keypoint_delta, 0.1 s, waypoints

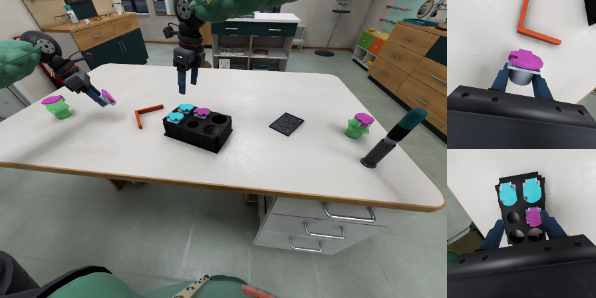R -121 254 554, -19 98 3, 33 4 94, 72. L -493 343 607, 33 94 14, 49 -4 -87, 42. Base. Camera 453, 0 72 70, 100 0 0

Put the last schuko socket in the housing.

R547451463466485501452489505 L555476478508492496530494484 B500500500
